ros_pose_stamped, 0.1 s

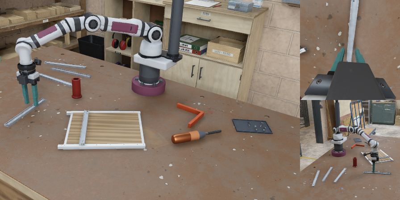R 485 -287 33, 0 0 -100, 23 -97 0, 34. Camera 1260 739 690, -77 -44 -46, -52 85 6
pose: {position: {x: 0.4846, y: -0.2868, z: 0.0329}, orientation: {x: -0.993, y: -0.115, z: 0.002, w: 0.001}}
gripper: {position: 0.0335}

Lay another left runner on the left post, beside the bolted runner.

pose: {position: {x: 0.4845, y: -0.2867, z: 0.0189}, orientation: {x: -0.993, y: -0.115, z: 0.001, w: 0.000}}
